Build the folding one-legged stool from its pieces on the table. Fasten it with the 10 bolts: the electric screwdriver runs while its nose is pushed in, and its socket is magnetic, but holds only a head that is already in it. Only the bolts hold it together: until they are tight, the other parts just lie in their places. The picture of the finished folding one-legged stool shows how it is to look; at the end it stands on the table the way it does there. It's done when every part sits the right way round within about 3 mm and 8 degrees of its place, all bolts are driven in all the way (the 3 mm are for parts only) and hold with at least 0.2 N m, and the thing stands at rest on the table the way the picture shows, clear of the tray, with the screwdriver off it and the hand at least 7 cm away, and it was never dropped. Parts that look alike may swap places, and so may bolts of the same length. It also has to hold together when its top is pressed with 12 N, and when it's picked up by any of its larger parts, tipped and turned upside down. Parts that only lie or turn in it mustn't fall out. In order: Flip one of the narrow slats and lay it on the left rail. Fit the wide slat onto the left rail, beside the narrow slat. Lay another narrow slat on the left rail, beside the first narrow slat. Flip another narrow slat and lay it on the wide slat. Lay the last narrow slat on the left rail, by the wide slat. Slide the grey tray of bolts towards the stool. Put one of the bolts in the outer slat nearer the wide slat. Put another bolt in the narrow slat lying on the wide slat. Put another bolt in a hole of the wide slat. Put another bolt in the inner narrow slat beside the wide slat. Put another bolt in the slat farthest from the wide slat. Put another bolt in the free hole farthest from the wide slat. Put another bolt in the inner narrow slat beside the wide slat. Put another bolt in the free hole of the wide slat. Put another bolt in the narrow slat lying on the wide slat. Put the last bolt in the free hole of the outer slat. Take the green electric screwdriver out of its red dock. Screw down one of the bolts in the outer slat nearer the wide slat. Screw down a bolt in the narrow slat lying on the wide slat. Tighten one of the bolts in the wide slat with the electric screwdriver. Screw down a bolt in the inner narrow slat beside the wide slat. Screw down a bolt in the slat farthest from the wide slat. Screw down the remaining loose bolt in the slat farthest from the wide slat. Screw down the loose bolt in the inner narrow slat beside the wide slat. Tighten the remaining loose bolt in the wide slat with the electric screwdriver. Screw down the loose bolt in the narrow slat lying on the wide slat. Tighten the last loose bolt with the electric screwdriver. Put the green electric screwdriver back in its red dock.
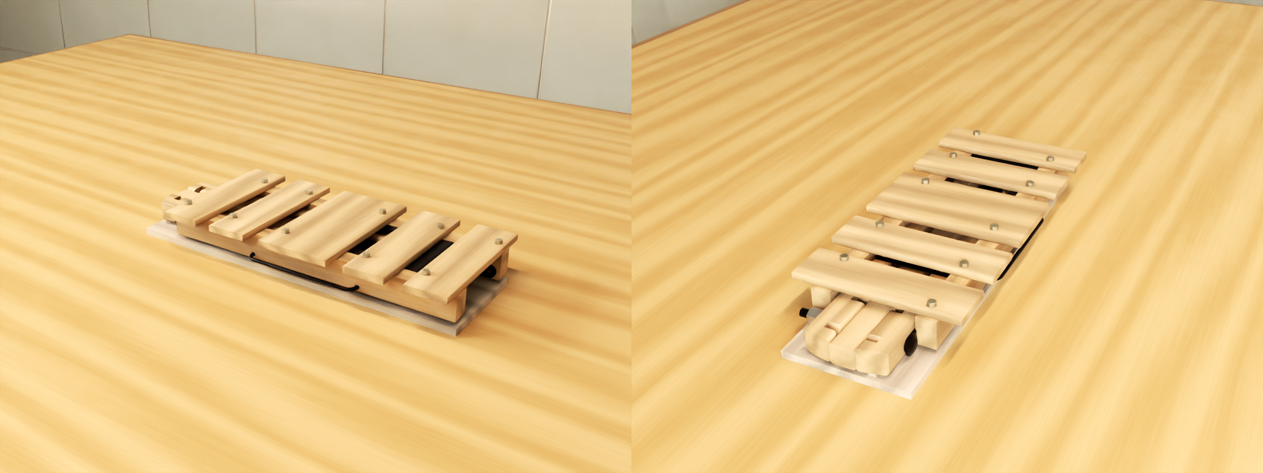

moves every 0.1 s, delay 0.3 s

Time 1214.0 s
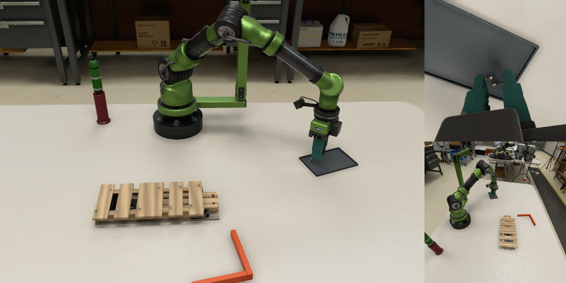C534 R578673489500600500445500416020e511577500

hold
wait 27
R501502500500499500500
R502507502500497500500
R503511504500496500500
R502511504500497500500
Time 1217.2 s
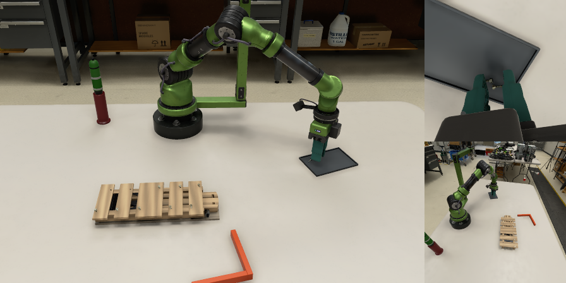C534 R578674489500600500445500417020e511578499

R501509501500498500500
R501507500
R501506500
hold
R499505501500500500497
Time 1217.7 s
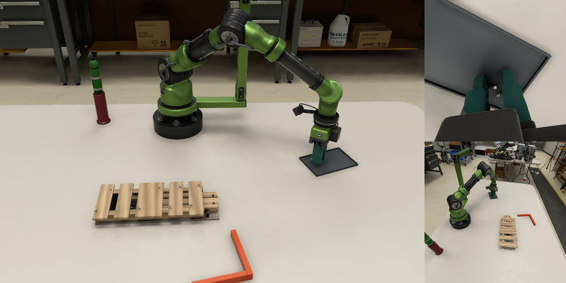C534 R579678490500600500449500414020e513580499

hold
hold
R498505501500500501497
R498505500500500501497
R498505499500500500497
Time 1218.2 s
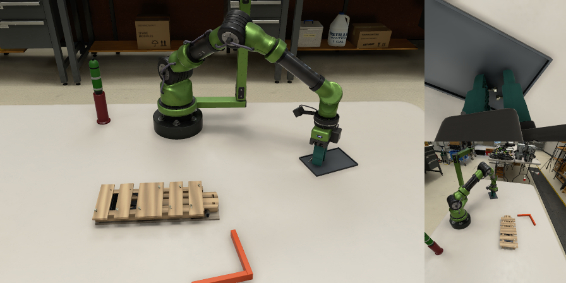C534 R579679490501600500449500414019e513580499

R498505499499500500497
R498505499499500501497e500503497
R498505499499500501497
hold
R498505499500501500497
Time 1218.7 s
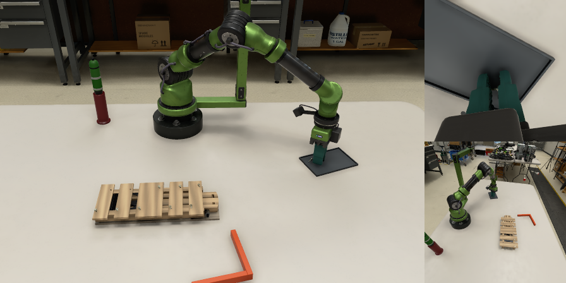C534 R579679490501600500450501414012e513580499

hold
R498506499
hold
R498506499500500501497
hold
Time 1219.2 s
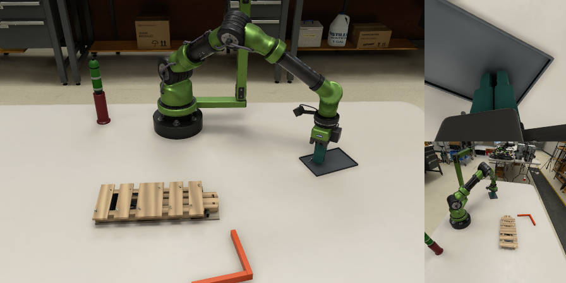C534 R579679490501600500449501414006e513581498

hold
R498508501
hold
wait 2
R498508501500500500520
hold
